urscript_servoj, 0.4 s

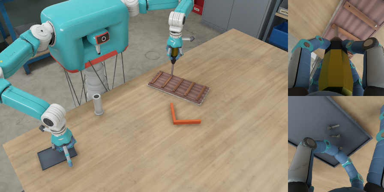R joints 62 77 -71 95 -91 73 137, 464 -431 14, 0 0 -100, 27 96 0, 0, tips 0 -5 111, 84 0 118, 0 6 111, -87 0 116. L joints 78 73 -63 118 -83 91 68, 411 277 154, 1 0 -100, 100 9 1, 26, tips 0 21 120, 21 0 121, 0 -19 120, -19 0 120. Torso joints 355. Base. Camera 1157 -585 903, -55 48 -68, 66 75 0
servoj([1.0767, 1.3514, -1.2448, 1.6583, -1.5938, 1.2704, 2.3865]) # right
rq_move(255) # right
set_thumb([0.000, -0.005, 0.111]) # right
set_index([0.084, 0.000, 0.118]) # right
set_middle([0.000, 0.006, 0.111]) # right
set_ring([-0.087, 0.000, 0.116]) # right
servoj([1.3555, 1.2782, -1.0991, 2.0662, -1.4508, 1.5865, 1.1785]) # left
rq_move(202) # left
set_thumb([0.000, 0.021, 0.120]) # left
set_index([0.021, 0.000, 0.121]) # left
set_middle([0.000, -0.019, 0.120]) # left
set_ring([-0.019, 0.000, 0.120]) # left
set_torso([0.355])
set_base([0.000, 0.000, 0.0000])

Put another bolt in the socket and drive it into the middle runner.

servoj([1.0939, 1.3633, -1.2338, 1.6724, -1.5809, 1.2950, 2.3913]) # right
rq_move(254) # right
set_thumb([0.000, -0.003, 0.109]) # right
set_index([0.085, 0.000, 0.117]) # right
set_middle([0.000, 0.003, 0.108]) # right
set_ring([-0.086, 0.000, 0.116]) # right
servoj([1.3465, 1.2756, -1.1057, 2.0656, -1.4573, 1.5806, 1.1773]) # left
rq_move(232) # left
set_thumb([0.000, -0.004, 0.104]) # left
set_index([-0.017, 0.005, 0.092]) # left
set_middle([0.000, 0.014, 0.095]) # left
set_ring([0.017, 0.005, 0.092]) # left
